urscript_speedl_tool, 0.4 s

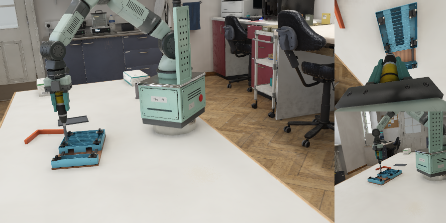R -438 396 1394, 0 100 0, 100 0 5, 34. Camera 1347, -2 30 95, 100 6 0

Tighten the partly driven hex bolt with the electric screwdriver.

speedl(in_tool([0.012, -0.001, 0.008, 0.00, 0.00, 0.00]), a=5)
rq_move(254)
